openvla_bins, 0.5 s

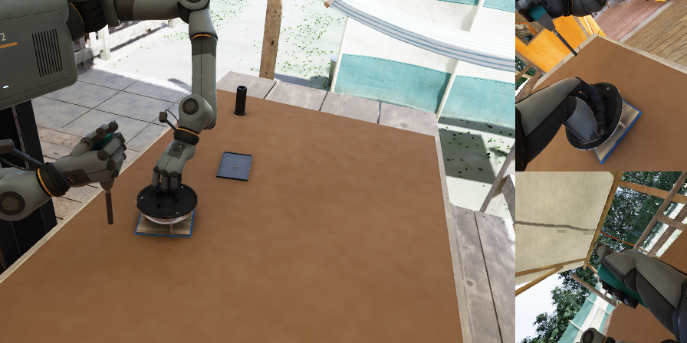R -258 -79 791, 47 -69 55, 86 21 -47, 0, tips 69 94 78, 24 36 85, 6 25 70, -12 22 62. L -238 50 1072, -17 85 50, 30 -44 85, 0, tips 17 -38 107, 24 -53 109, 6 -45 66, -13 -42 59. Base. Camera 1478, 10 -83 -55

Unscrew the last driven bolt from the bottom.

128 128 128 128 128 128 0 128 128 128 128 128 128 128 128 128 128 128 128 129 128 129 136 70 89 0 128 128 128 128 128 128 128 128 128 128 128 128 128 128 128
